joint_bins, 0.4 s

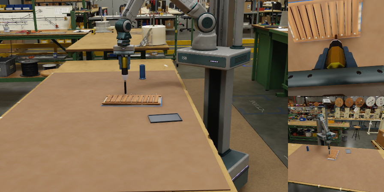R joints 46 44 27 103 -29 39 -38, 520 -227 181, 1 0 -100, 58 -81 0, 33. Torso joints 612. Base. Camera 1824 1027 547, -73 -62 -28, -65 76 -2

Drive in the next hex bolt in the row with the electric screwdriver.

128 129 127 128 127 127 128 54 128 128 128 128
